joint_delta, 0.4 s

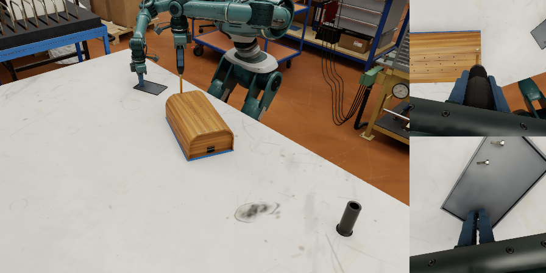R joints 63 55 -85 100 -109 76 -112, 436 -273 775, 0 0 -100, 36 93 0, 6. L joints 109 26 -100 96 -73 87 32, 452 73 1023, 0 0 -100, -60 -80 0, 31. Torso joints 376. Base. Camera 1225 1058 1586, -54 -59 -60, -74 67 1

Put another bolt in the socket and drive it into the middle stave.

R500500500499500500500497 L497499498502497496502469 B500500500
